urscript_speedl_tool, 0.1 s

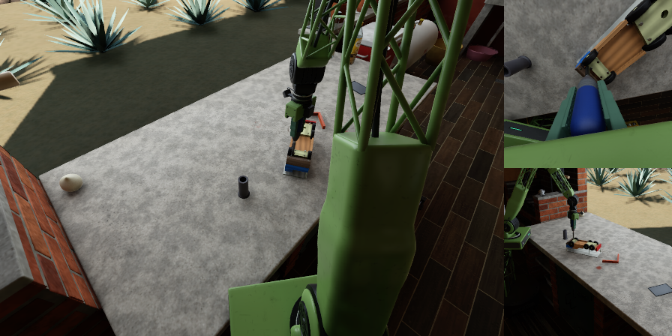R 167 537 656, 2 100 -4, 70 1 71, 32. Base. Head -8 48. Camera 739, 0 74 67, 100 0 0

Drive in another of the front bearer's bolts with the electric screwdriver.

speedl(in_tool([0.000, 0.000, 0.000, 0.00, 0.00, 0.00]), a=5)
rq_move(255)
set_base([0.000, 0.000, 0.00])
set_head([0.00, 0.00])
